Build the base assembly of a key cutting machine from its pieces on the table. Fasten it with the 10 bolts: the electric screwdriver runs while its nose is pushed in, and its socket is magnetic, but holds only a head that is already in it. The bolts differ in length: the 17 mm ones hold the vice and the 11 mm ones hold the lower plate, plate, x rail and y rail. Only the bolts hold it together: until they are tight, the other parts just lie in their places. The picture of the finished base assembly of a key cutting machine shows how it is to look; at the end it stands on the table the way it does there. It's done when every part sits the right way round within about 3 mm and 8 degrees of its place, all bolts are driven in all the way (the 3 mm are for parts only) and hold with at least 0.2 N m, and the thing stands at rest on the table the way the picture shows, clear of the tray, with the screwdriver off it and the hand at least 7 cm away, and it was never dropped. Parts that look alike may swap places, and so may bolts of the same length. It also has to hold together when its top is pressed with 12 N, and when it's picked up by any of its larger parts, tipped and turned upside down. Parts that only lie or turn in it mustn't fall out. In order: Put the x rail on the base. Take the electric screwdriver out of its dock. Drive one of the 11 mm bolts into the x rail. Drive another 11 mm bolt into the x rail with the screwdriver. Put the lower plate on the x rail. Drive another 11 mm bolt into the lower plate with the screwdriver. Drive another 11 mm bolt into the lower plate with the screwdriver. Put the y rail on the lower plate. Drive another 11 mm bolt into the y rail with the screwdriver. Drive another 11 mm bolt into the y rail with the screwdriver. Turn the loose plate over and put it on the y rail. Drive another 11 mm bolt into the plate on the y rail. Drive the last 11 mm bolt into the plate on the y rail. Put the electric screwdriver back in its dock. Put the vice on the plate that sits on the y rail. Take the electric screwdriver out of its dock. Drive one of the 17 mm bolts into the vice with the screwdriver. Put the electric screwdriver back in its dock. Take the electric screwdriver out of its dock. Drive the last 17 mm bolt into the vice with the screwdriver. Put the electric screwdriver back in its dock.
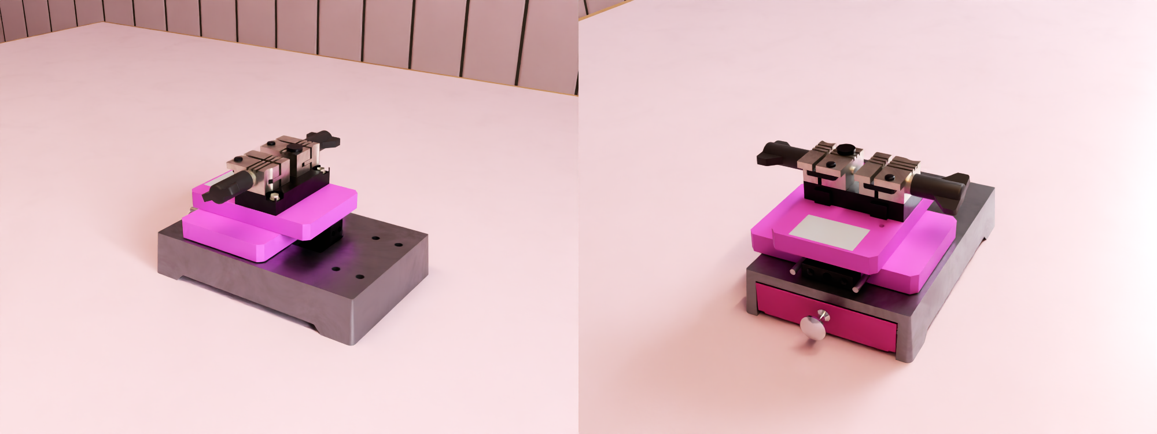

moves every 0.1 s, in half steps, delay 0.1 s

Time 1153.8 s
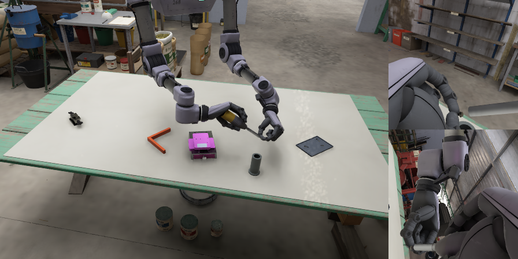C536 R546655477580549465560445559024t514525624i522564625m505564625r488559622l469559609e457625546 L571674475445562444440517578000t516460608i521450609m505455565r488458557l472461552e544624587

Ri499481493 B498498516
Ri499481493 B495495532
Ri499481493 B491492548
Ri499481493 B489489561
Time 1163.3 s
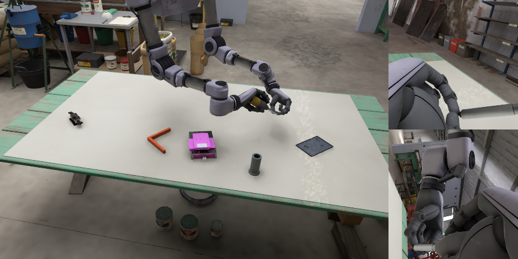C536 R574655512587549499532445577024t514525624i522564625m505564625r488559622l469559609e465625541 L596672519472564429414516549000t516460608i521449610m505456566r488458558l472461553e526624612

Ri499481493 L498500500m500500501r500500501
Ri499481493 Lm500500501
Ri499481493 L500500498
Ri499481493 L499500496
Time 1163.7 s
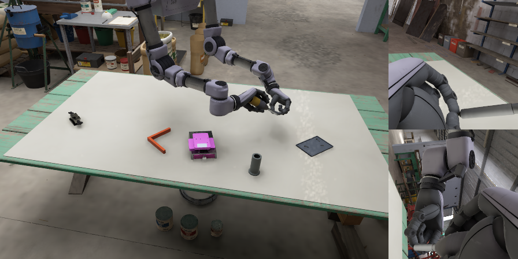C536 R574655512587549499532445577024t514525624i522564625m505564625r488559622l469559609e465625541 L596672519472564429414516549000t516460608i521449610m505456567r488459559l472461554e526624612

Ri499481493 L501498496
Ri499481493
Ri499481493 L502496500l500501501
Ri499481493 L502496501
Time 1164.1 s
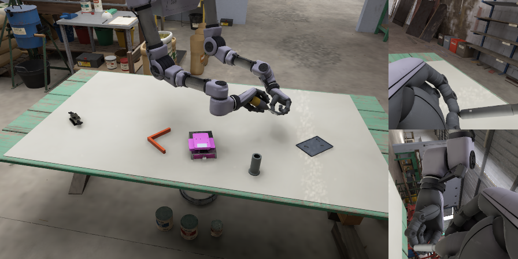C536 R574655512587549499532445577024t514525624i522564625m505564625r488559622l469559609e465625541 L596672518472564429414516549000t516460608i521449610m505456567r488459559l472461554e526624612

Ri499481493 Lr500500501
Ri499481493 L501500504
Ri499481493 L499502504
Ri499481493
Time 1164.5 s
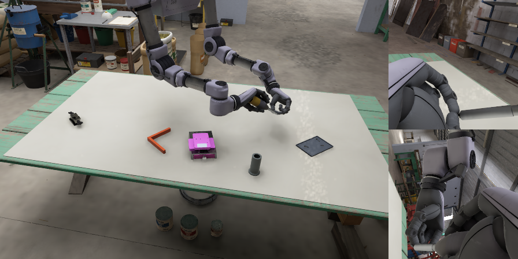C536 R574655512587549499532445577024t514525624i522564625m505564625r488559622l469559609e465625541 L596671519472564428414516549000t516460608i521449610m505456567r488459560l473462555e526624612

Ri499481493 L498502499
Ri499481493 L497502497
Ri499481493 L499502496
Ri499481493 L501502496
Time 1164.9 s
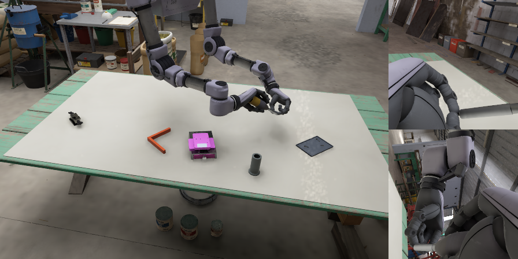C536 R574655512587549499532445577024t514525624i522564625m505564625r488559622l469559609e465625541 L595672519472564428414516549000t516460608i521449610m505456567r488459560l473462555e526624612

Ri499481493 L503500497
Ri499481493 L502498500
Ri499481493 L500498502
Ri499481493
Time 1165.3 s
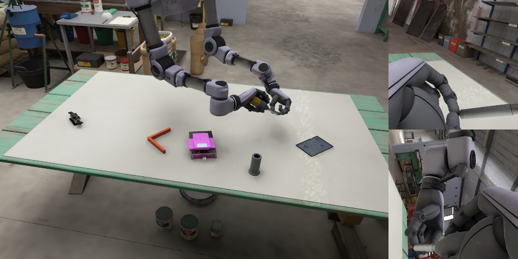C536 R575655512587549499532445577024t514525624i522564625m505564625r488559622l469559609e465625541 L596672519472564428414516549000t516460609i521449610m505456567r488459560l473462555e526624612

Ri499481493 L498498500
Ri499481493
Ri499481493
Ri499481493 L500500498
Ri499481493
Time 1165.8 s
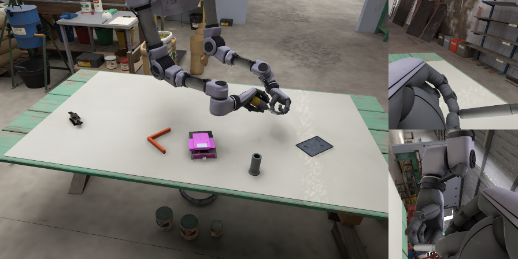C536 R574655512587549499532445577024t514525624i522564625m505564625r488559622l469559609e465625541 L595671519472564429414516549000t516460609i521449610m505456567r488459560l473462555e526624612

Ri499481493
Ri499481493 L502500500
Ri499481493 L504502499
Ri499481493
Ri499481493 L502500501
